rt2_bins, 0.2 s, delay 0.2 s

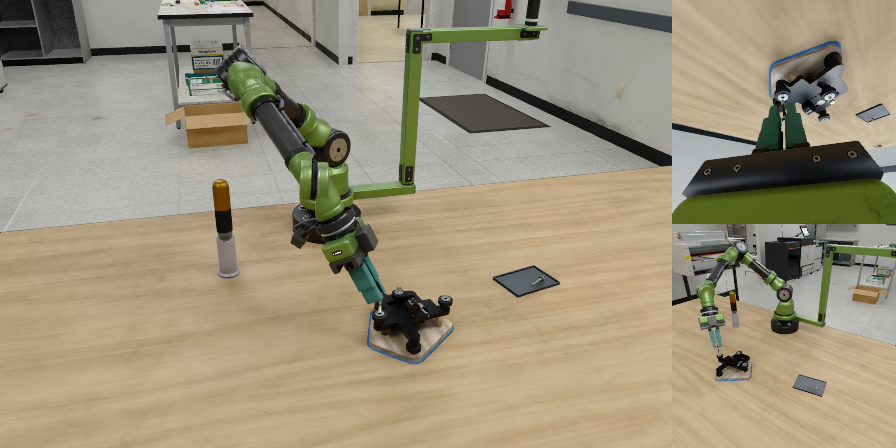R 459 -21 867, 23 41 -88, -87 50 0, 11. Camera 1237 -277 1404, -87 21 -45, 24 97 0

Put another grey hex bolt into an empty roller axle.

0 127 127 127 132 131 128 255
